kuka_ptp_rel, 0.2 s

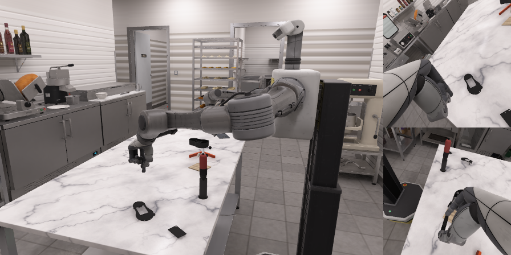R joints 24 70 -24 117 98 -86 -26, 457 -367 976, -35 -17 -92, 25 93 -27, 24, tips 14 22 134, 16 77 135, 7 48 72, -11 45 64. L joints 26 89 -36 119 82 -42 4, 564 420 1029, 0 0 -100, -82 57 0, 0, tips 22 -47 87, 19 -51 134, 7 -47 80, -11 -43 71. Torso joints 809. Base. Camera 117 1246 1424, 29 -93 -24, -95 -30 0

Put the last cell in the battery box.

R: PTP_REL {A1 8.46, A2 -5.98, A3 -5.71, A4 -5.10, A5 3.28, A6 -9.29, A7 -7.56}
R: GRIP(9.3)
L: PTP_REL {A1 -0.09, A2 0.00, A3 -0.02, A4 0.04, A5 -0.12, A6 0.09, A7 0.05}
